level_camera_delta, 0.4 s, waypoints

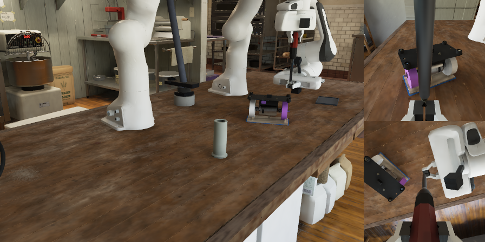R 456 85 1353, 0 100 1, 86 -1 51, 27. L 463 279 1362, -64 17 -75, -76 0 65, 2. Camera 396, 0 30 95, 100 0 0

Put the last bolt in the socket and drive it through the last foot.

R500508500500499500473 L500500500501500499502
